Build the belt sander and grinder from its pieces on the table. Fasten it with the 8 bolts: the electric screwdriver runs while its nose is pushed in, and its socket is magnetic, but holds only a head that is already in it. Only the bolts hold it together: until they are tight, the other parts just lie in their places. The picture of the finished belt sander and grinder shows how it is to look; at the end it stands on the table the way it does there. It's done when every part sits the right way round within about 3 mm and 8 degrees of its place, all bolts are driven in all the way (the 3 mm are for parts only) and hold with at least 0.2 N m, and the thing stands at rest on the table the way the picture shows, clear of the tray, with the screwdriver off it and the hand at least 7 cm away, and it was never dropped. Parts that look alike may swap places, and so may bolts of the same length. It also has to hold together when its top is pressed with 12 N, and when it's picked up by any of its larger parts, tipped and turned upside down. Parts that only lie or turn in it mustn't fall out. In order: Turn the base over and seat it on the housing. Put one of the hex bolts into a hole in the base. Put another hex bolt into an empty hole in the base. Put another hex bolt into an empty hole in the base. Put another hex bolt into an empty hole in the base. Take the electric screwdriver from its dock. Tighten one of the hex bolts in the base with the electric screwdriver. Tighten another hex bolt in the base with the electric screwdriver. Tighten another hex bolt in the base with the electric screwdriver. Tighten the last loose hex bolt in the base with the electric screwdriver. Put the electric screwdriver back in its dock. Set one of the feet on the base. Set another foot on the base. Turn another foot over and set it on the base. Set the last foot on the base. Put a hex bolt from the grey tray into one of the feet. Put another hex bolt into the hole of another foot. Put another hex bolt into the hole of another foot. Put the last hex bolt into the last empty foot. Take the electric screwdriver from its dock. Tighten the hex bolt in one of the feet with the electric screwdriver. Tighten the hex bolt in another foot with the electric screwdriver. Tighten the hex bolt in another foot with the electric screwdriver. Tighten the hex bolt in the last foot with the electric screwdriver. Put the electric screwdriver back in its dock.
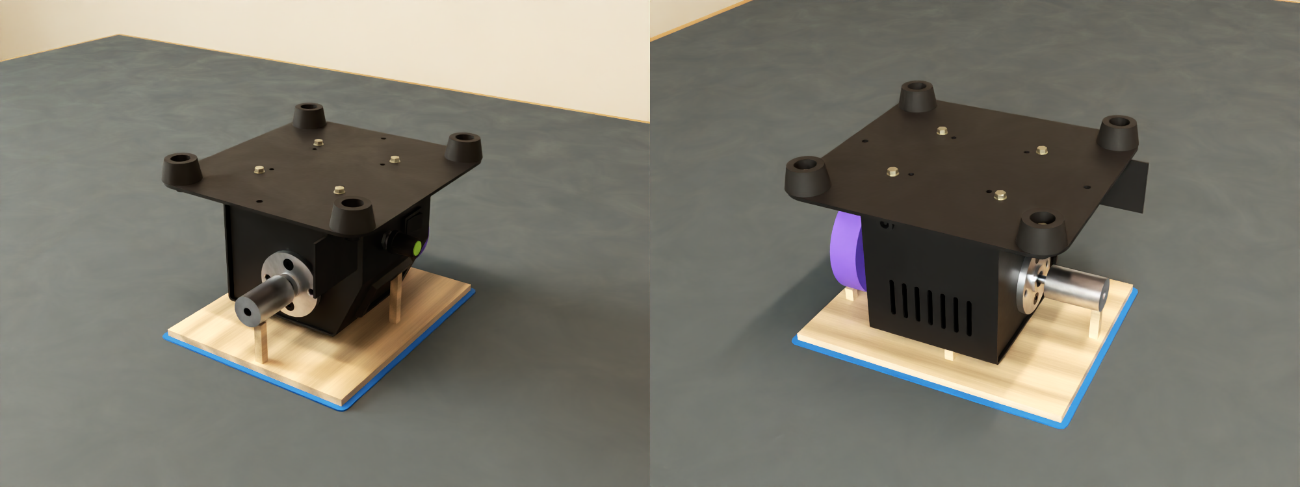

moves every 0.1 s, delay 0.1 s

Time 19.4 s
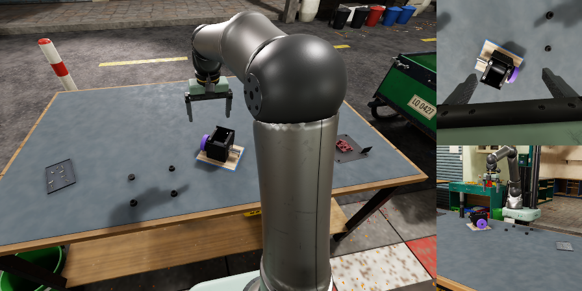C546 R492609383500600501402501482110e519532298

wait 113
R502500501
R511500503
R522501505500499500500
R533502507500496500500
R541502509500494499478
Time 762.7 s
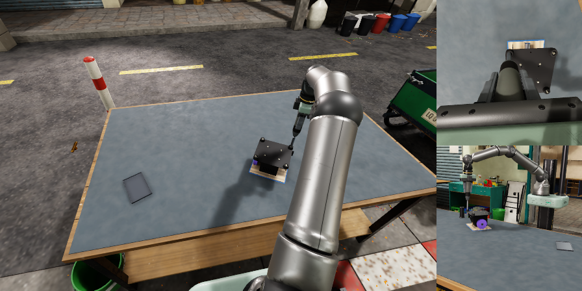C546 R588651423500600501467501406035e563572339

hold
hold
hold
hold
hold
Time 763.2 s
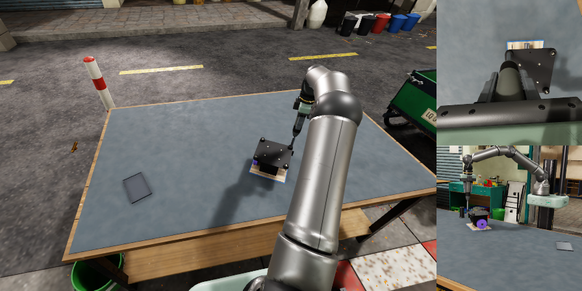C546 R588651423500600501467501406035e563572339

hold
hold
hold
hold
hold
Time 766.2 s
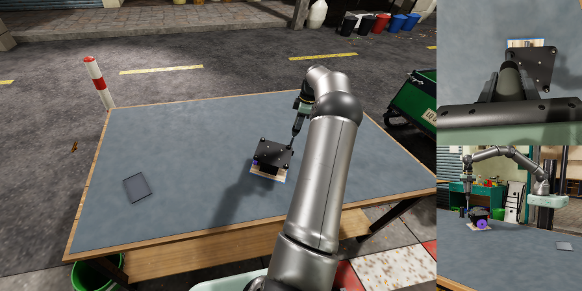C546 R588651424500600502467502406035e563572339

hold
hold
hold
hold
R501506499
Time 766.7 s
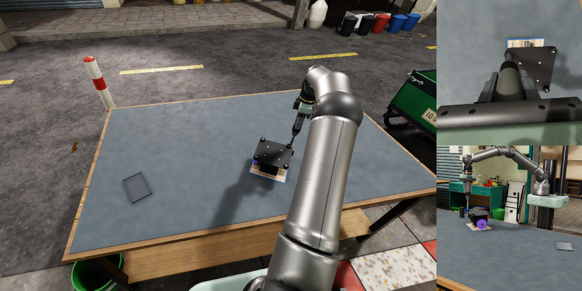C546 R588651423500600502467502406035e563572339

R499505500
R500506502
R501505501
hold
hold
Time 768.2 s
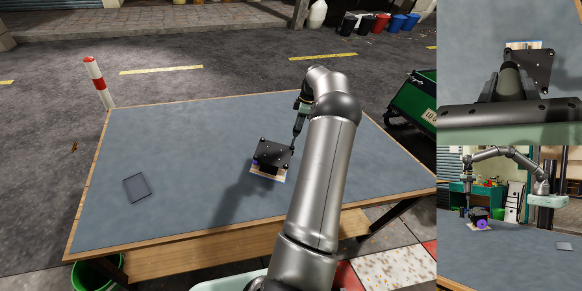C546 R588651423499600499467499406036e563573340

R502505503
hold
hold
hold
hold
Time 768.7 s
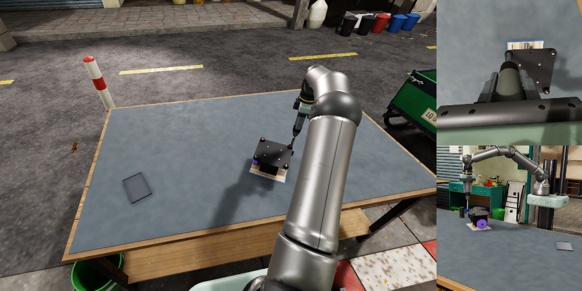C546 R589651423501600501467501406035e563572339

hold
hold
hold
hold
hold
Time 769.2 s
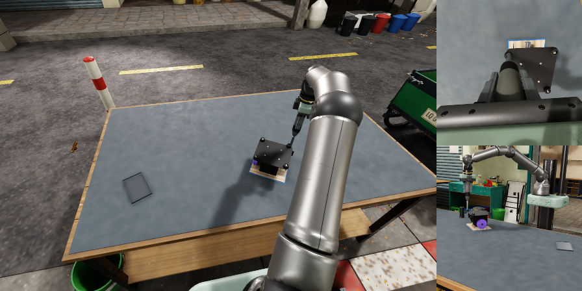C546 R588651423500600502467502406036e563572339

hold
hold
hold
hold
hold
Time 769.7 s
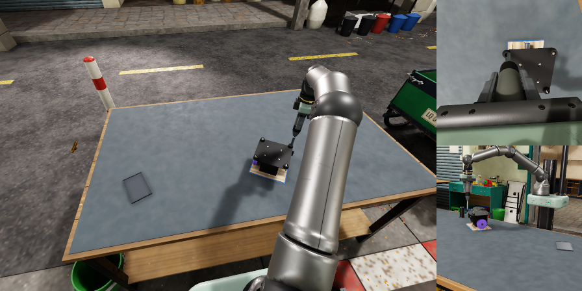C546 R588651423500600501467501406036e563572339

hold
hold
hold
hold
hold
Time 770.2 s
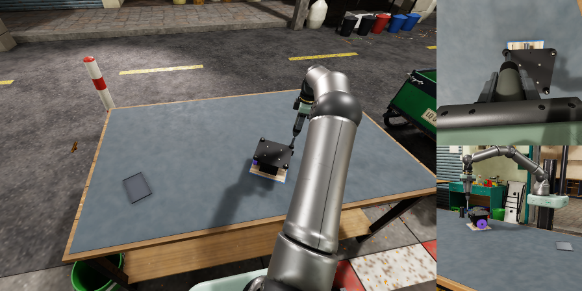C546 R588651423500600500467500406035e563572339

hold
hold
hold
hold
R498503502
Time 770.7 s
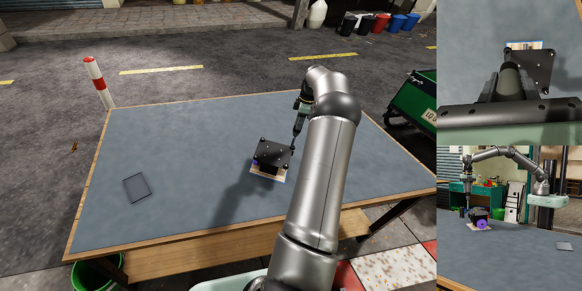C546 R588651423500600499467499406035e563573340

R500500501
R501498498
R498497499
R499496502
R501494501
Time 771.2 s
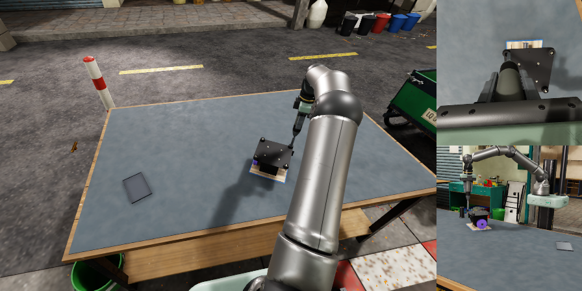C546 R588650423499600501467500406035e563572339

R501494501
hold
hold
hold
hold
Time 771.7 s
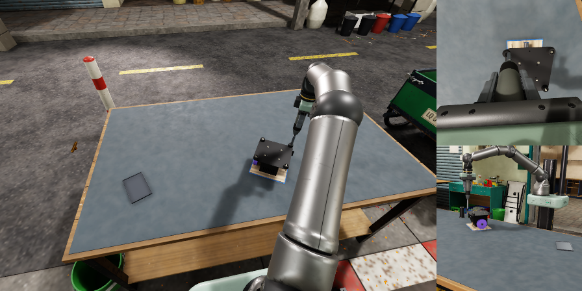C546 R588649423499600501467501406035e563571338

hold
hold
hold
hold
hold
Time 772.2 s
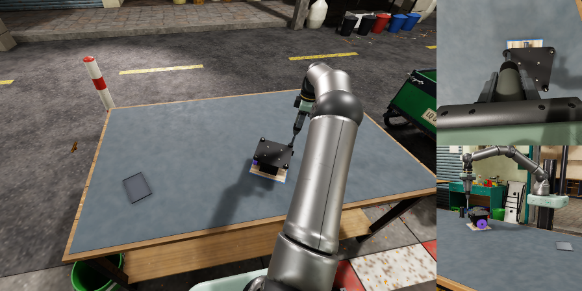C546 R588649423499600501466501406035e563571338

hold
hold
hold
hold
hold
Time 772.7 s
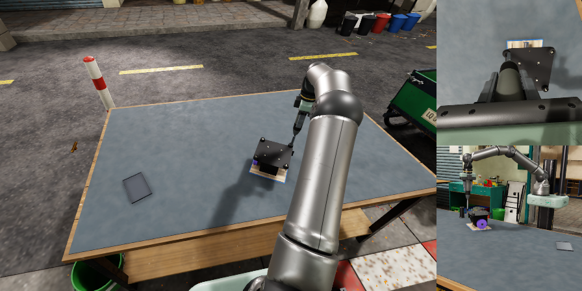C546 R588649423499600501466501406035e563571338

hold
hold
hold
hold
hold
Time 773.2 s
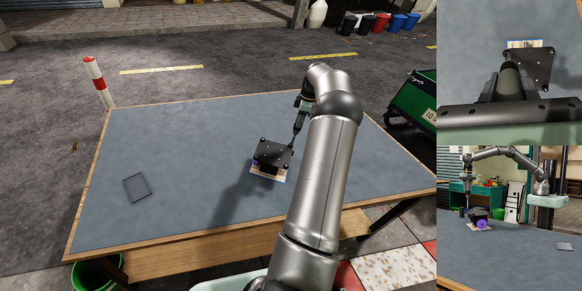C546 R588649423499600501466501406035e563571338

hold
hold
hold
hold
hold
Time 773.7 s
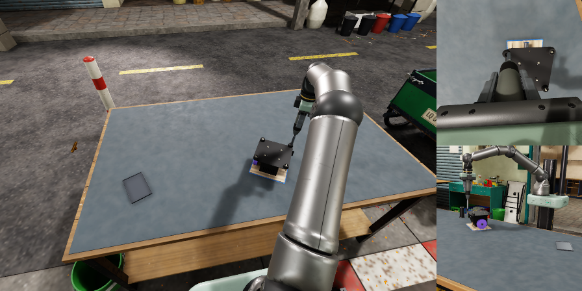C546 R588649423499600501466501406035e563571338

hold
hold
hold
hold
hold
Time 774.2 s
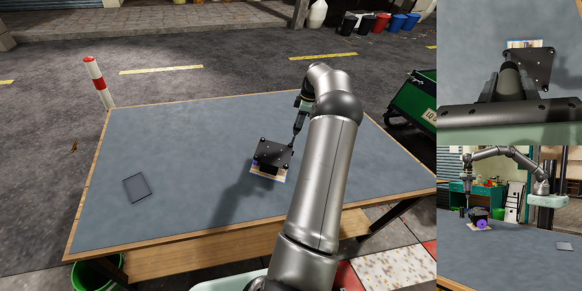C546 R588649423499600501466501406035e563571338

hold
hold
hold
hold
hold
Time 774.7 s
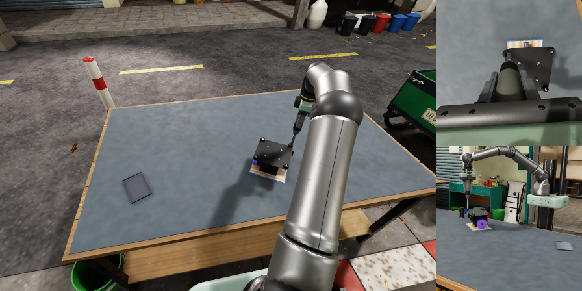C546 R588649423499600501466501406035e563571338

hold
hold
hold
hold
hold
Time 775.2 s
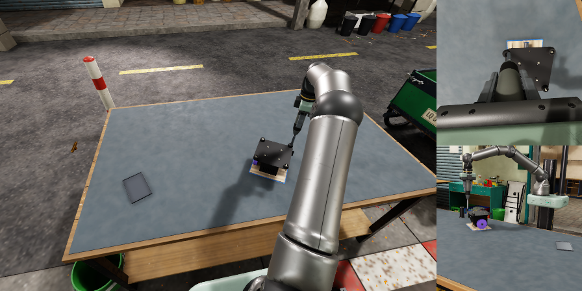C546 R588649423499600501466501406035e563571338

hold
hold
hold
hold
hold
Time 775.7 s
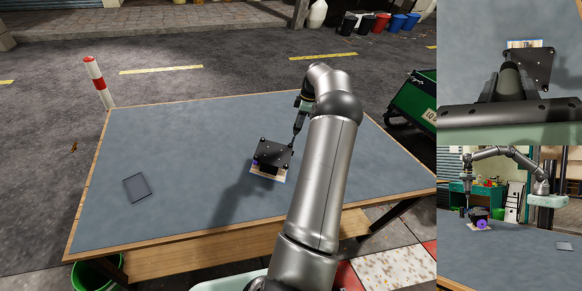C546 R588649423499600501466501406035e563571338

hold
hold
hold
hold
hold
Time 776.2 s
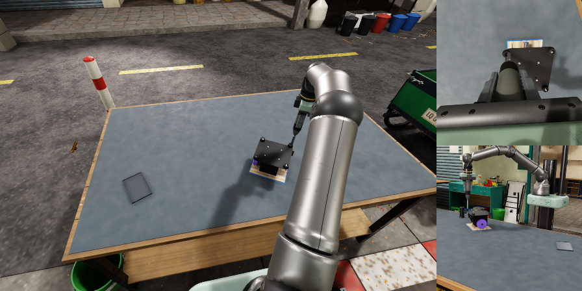C546 R588649423499600501466501406035e563571338

hold
hold
hold
hold
hold
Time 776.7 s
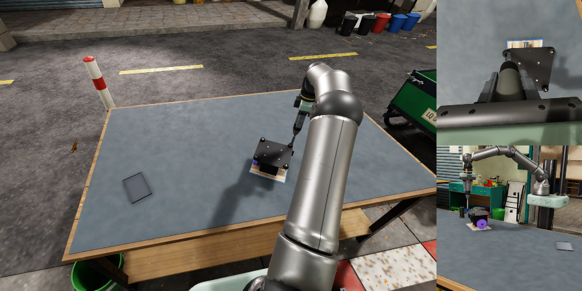C546 R588649423499600501466501406035e563571338

hold
hold
hold
hold
hold
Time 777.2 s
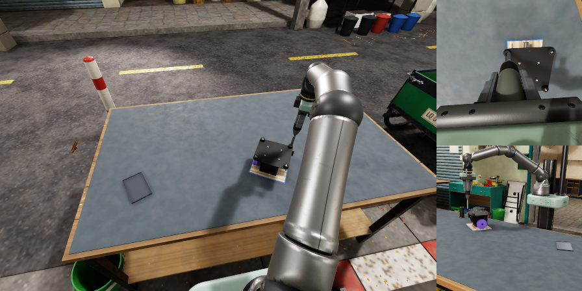C546 R588649423499600501466501406035e563571338

hold
hold
hold
hold
hold
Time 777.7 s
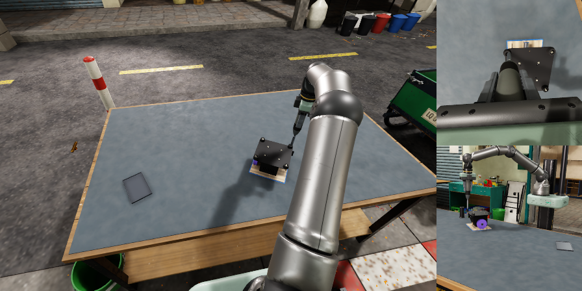C546 R588649423499600501466501406035e563571338

hold
hold
hold
hold
hold
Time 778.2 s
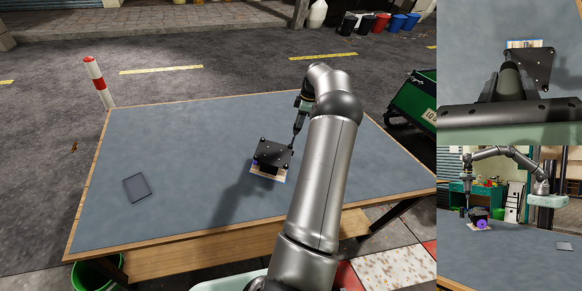C546 R588649423499600501466501406035e563571338

hold
hold
hold
hold
hold
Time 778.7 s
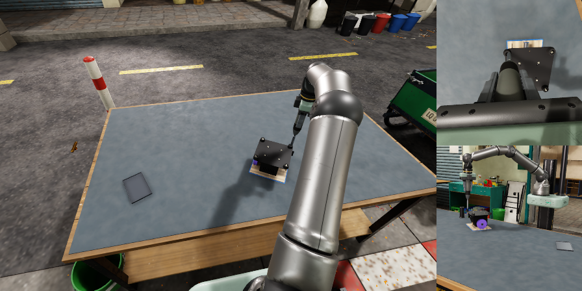C546 R588649423499600501466501406035e563571338

hold
hold
hold
hold
hold
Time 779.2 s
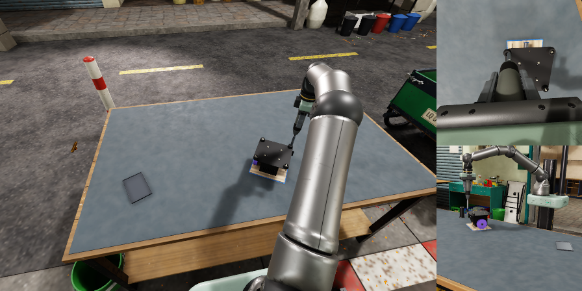C546 R588649423499600501466501406035e563571338

hold
hold
hold
hold
hold
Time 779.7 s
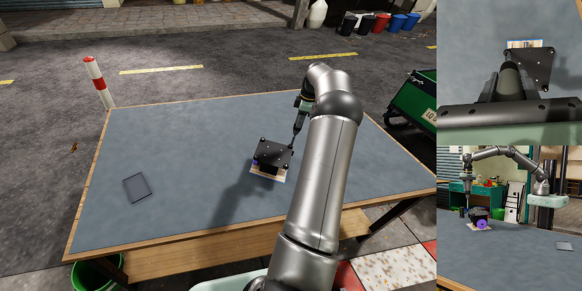C546 R588649423499600501466501406035e563571338

hold
hold
hold
hold
hold
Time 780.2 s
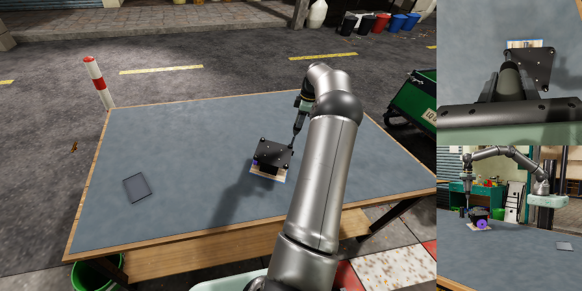C546 R588649423499600501467501406035e563571338

hold
hold
hold
hold
hold
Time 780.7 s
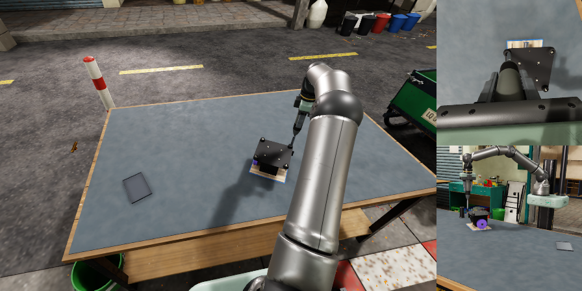C546 R588649423499600501466501406035e563571338

hold
hold
hold
hold
hold
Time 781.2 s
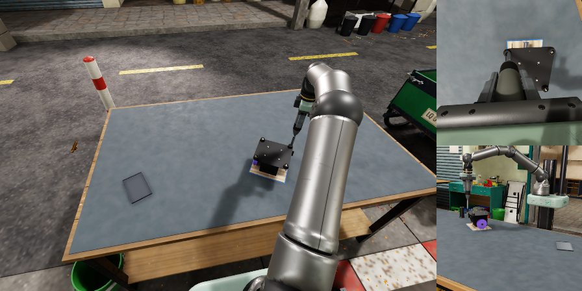C546 R588649423499600501466501406035e563571338

hold
hold
hold
hold
hold
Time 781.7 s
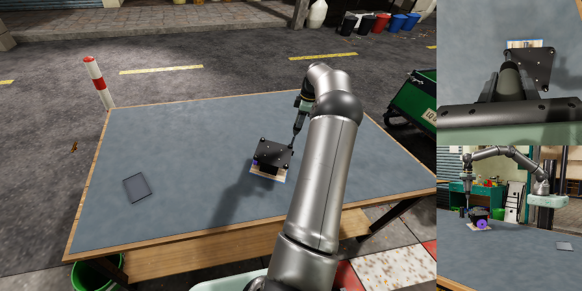C546 R588649423499600501466501406035e563571338

hold
hold
hold
hold
hold
